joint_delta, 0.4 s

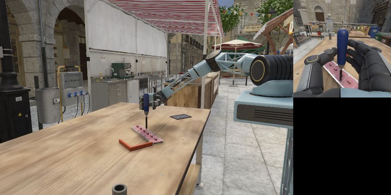R joints 55 81 52 85 22 80 -36, 697 -7 941, -17 99 0, 99 17 -1, 25, tips 0 -25 175, 30 23 178, 0 23 178, -30 23 177. Torso joints 511. Base. Camera 82 1012 1177, 51 -84 -16, -86 -52 0

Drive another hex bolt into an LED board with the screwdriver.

R499504498497498501498485t500525489i500487495m500489497r500486495
